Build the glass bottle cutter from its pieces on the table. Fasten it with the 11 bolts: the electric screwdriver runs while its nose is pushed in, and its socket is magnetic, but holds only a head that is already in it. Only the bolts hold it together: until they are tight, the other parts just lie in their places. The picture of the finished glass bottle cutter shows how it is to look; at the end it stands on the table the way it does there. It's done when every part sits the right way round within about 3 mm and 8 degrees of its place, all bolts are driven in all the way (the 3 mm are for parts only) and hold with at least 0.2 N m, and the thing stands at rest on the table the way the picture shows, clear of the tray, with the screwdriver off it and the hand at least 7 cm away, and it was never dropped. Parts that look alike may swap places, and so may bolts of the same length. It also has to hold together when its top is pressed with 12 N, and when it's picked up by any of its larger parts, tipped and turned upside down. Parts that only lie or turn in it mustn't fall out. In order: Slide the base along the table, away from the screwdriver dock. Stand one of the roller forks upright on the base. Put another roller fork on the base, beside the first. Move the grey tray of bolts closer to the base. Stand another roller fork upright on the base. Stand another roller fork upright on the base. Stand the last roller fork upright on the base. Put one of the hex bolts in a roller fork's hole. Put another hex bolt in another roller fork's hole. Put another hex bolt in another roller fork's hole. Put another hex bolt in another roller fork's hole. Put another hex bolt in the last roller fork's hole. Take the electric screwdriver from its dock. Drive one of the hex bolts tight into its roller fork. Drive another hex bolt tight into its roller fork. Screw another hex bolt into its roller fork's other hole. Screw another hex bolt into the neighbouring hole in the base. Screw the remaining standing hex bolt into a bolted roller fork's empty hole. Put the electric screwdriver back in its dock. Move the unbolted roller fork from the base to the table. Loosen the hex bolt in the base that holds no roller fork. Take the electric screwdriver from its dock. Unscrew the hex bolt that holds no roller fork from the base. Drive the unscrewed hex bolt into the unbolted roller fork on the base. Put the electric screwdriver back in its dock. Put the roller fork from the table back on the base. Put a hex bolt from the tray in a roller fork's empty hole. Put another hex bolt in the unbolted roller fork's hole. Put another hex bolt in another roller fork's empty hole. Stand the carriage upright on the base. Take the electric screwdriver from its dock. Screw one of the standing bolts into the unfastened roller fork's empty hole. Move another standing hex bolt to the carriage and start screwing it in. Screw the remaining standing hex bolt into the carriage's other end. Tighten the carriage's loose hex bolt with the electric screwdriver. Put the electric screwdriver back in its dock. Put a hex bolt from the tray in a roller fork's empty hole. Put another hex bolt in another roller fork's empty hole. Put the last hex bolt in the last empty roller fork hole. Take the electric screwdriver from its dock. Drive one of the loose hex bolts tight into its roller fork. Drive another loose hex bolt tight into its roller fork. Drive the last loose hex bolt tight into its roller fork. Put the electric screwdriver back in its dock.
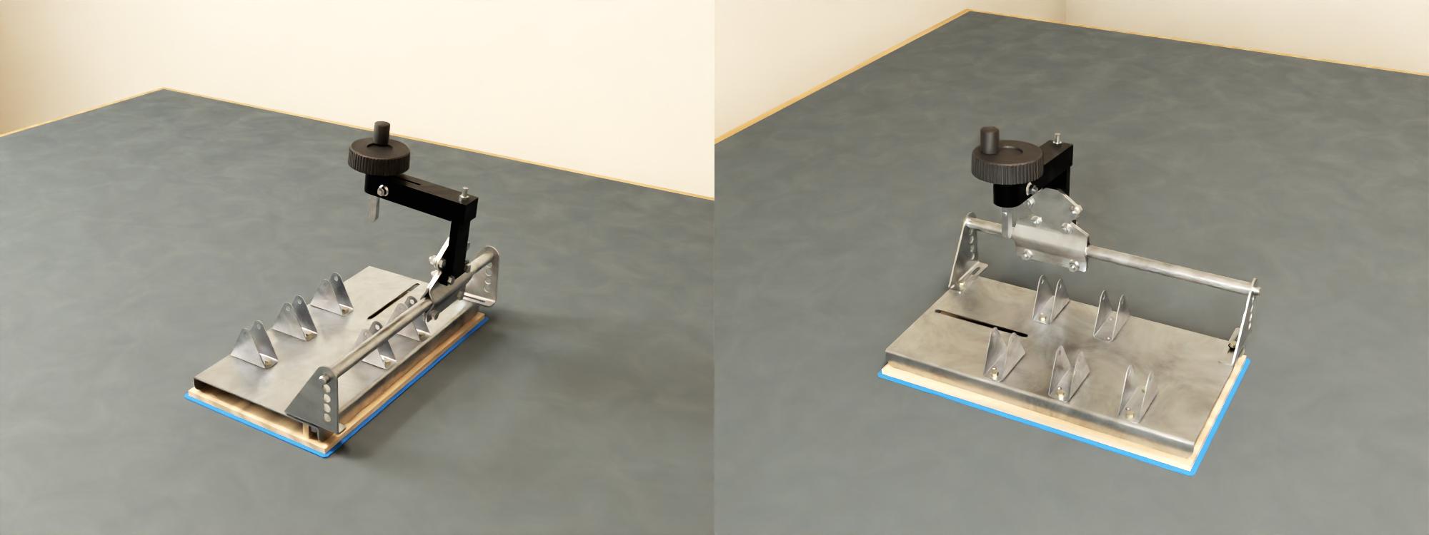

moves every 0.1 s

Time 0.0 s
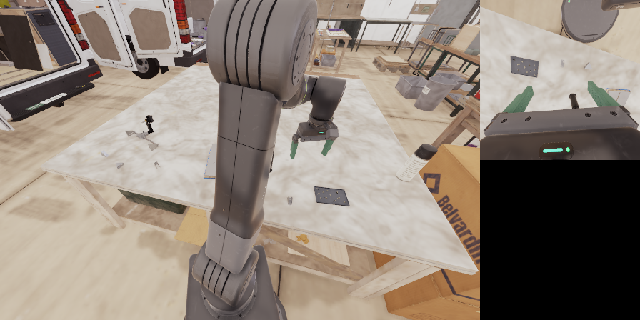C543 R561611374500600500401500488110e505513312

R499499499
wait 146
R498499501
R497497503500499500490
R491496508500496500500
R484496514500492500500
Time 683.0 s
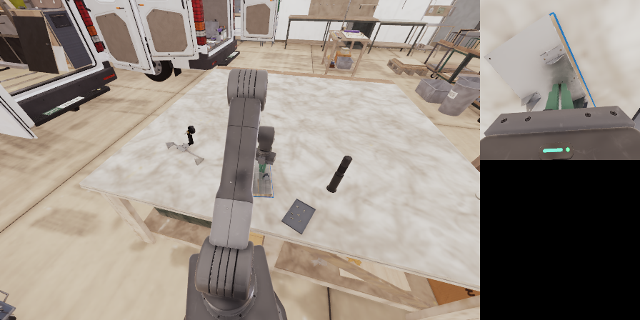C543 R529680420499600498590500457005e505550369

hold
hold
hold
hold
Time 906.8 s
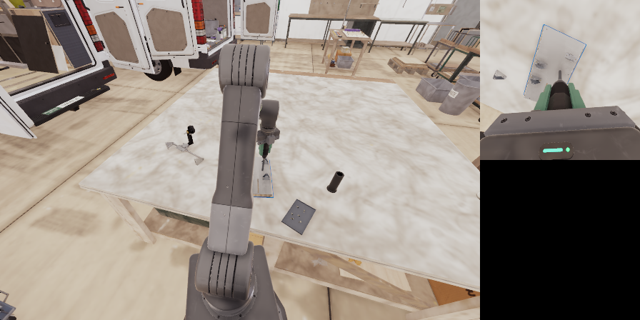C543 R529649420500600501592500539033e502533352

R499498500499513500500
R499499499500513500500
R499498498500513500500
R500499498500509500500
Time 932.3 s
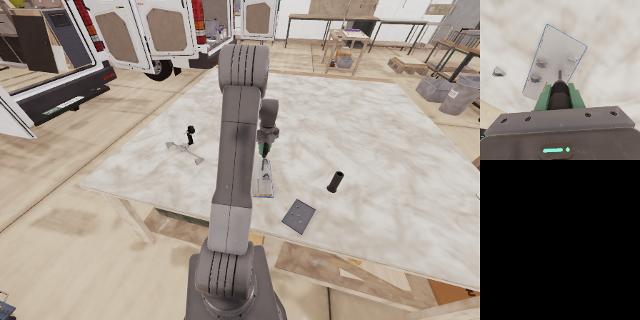C543 R529649421500600501587500549033e502534352

R500499500500483500500
R500499500500484500500
R499499500500484500500
R499499500500480500500
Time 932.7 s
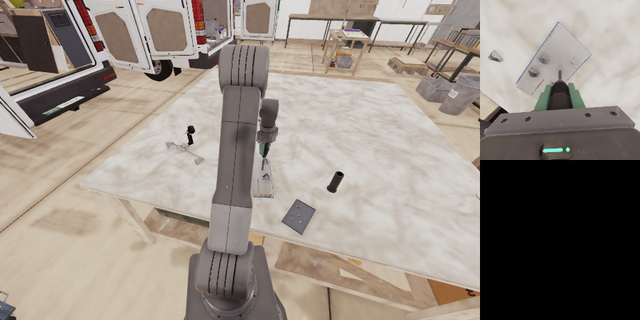C543 R529649421500600500574500567033e502534352

R499500499500472500500
R500500498501462500500
R500501498501453500500
R500502498500448500500
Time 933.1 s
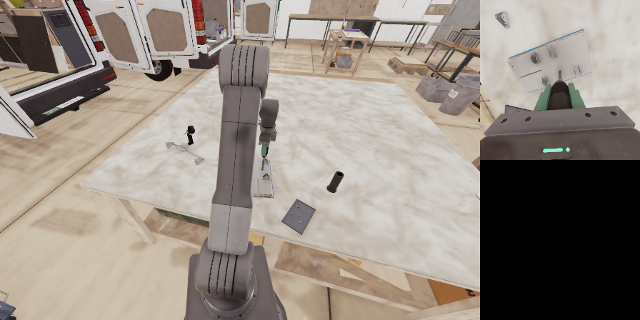C543 R529649421499600500529500596032e502534352

R500502499500446500500
R500501499500445500500
R500501499500445500500
R500500499500445499500
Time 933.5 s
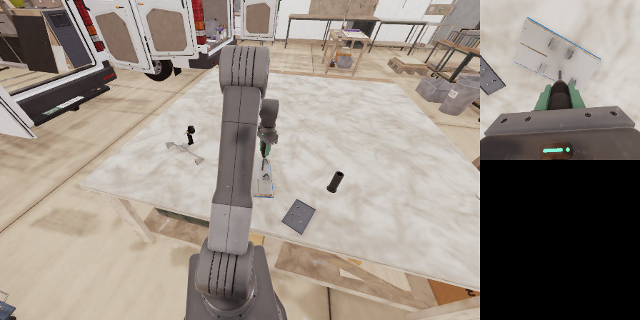C543 R529649421499600499443500582032e502534353

R499500499500445500500
R499500499501445500500
R499501499501446500500
R500501499500446500500
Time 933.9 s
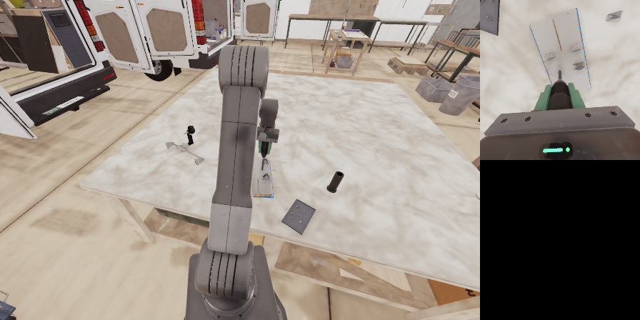C543 R529649421500600499401500516032e502534353

R500500499500445500500
R500500499500445500500
R500500499501445500500
R501501499500445500500
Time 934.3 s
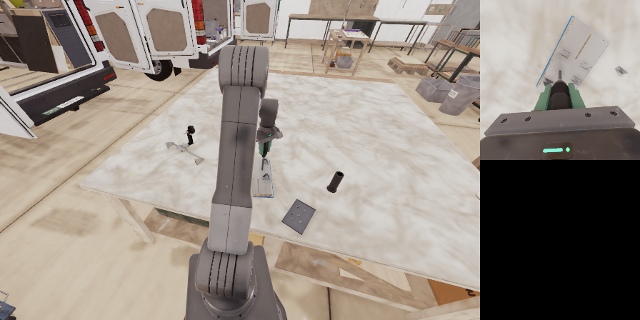C543 R529649421500600499421500439032e502534353

R501501499500445499500
R500500499501445499500
R500500499501445500500
R500500499500446500500
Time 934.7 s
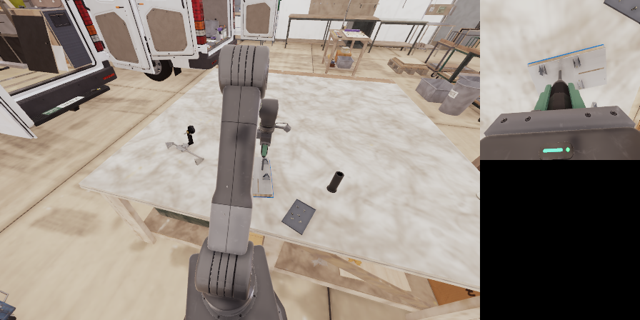C543 R530649421501600500490500401032e502534352

R500500499500446499500
R500500499500445499500
R499500499500445500500
R499500499500457500500
